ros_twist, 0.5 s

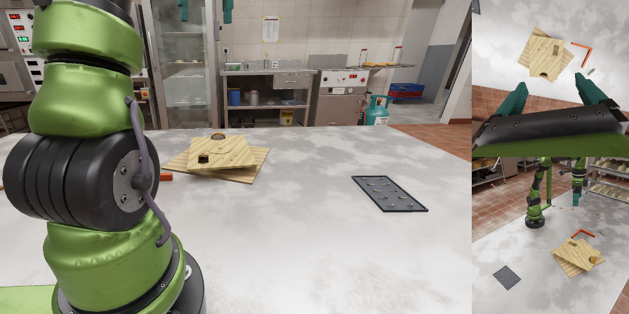R 420 -76 393, 4 2 -100, -41 91 0, 94. Camera -174 -122 314, 90 -2 -43, -3 -100 -1

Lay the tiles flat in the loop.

twist: {linear: {x: 0.097, y: 0.199, z: -0.003}, angular: {x: 0.05, y: -0.05, z: 0.52}}
gripper: {position: 0.094}
